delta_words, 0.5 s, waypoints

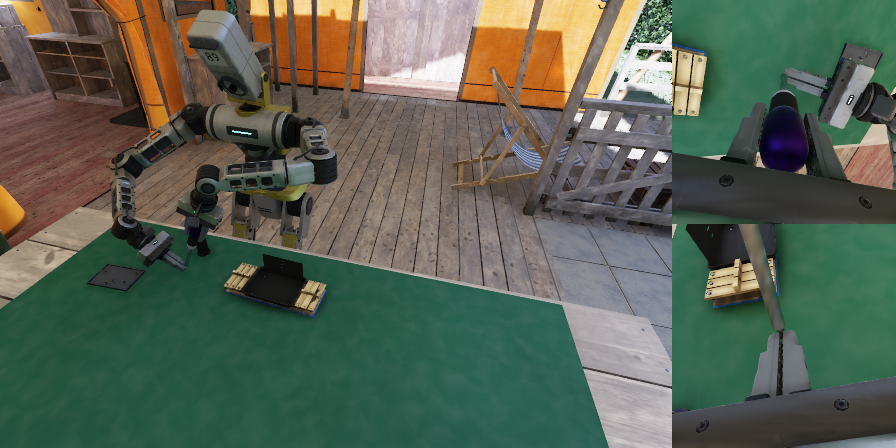R -475 768 819, 79 58 -21, -26 0 -97, 2. L -397 619 797, -41 91 10, -89 -42 18, 35. Base. Camera 852, 1 59 81, 100 -2 0

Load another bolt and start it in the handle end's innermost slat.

R up 2 near 1 tipaway 0 close 2 L left 6 down 5 near 1 tipaway 1 close 35 B500500500
